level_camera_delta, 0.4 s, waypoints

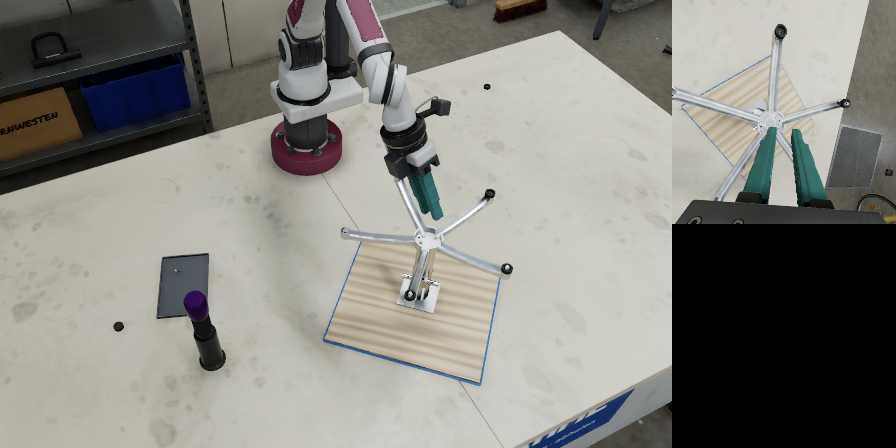R 158 762 701, 35 93 -15, 53 -32 -79, 18. Camera 1014, 0 75 66, 100 0 0

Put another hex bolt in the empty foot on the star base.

R411510466481446520500
